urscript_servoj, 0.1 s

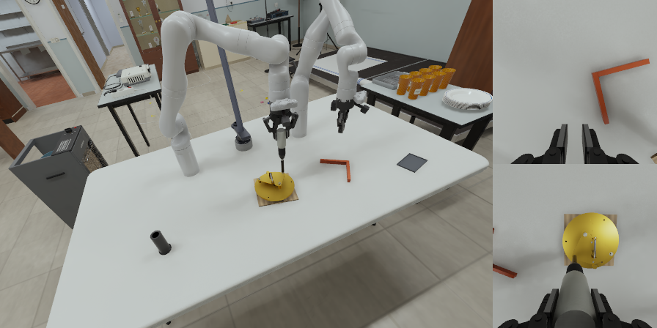R joints 41 29 -17 78 8 74 -72, 369 56 261, -1 0 -100, -25 -97 0, 37. L joints -57 17 -57 125 20 47 130, 343 378 169, 1 0 -100, 61 -79 0, 17. Camera 1062 -295 749, -75 20 -63, 36 92 -14
servoj([0.7108, 0.5022, -0.2941, 1.3694, 0.1407, 1.2968, -1.2634]) # right
rq_move(145) # right
servoj([-0.9979, 0.2947, -0.9990, 2.1840, 0.3406, 0.8226, 2.2705]) # left
rq_move(205) # left

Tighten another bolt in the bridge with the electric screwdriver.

servoj([0.7104, 0.5043, -0.2934, 1.3815, 0.1414, 1.2814, -1.2643]) # right
rq_move(174) # right
